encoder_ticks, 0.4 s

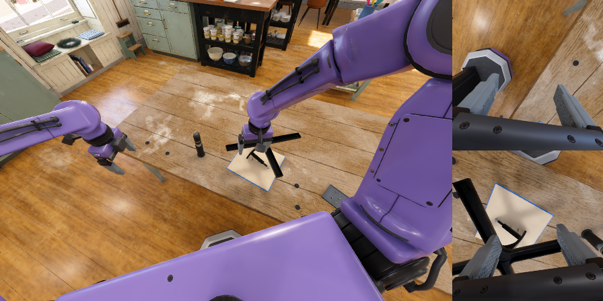R joints 159 3 8 124 1 -42 33, 417 -210 264, 0 0 -100, 15 99 0, 88. L joints 134 50 40 108 -43 -84 -43, 486 259 283, 0 0 -100, 94 -34 0, 88. Torso joints 811. Base. Camera 120 -18 755, 54 -15 -83, -27 -96 0
3856,2086,2135,3458,2059,1573,2424,88,3576,2612,2508,3281,1556,1096,1561,88,811,0,0,2048

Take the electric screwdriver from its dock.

3874,2098,2102,3484,2055,1585,2420,88,3546,2559,2534,3247,1574,1108,1538,88,811,35,-4,1895
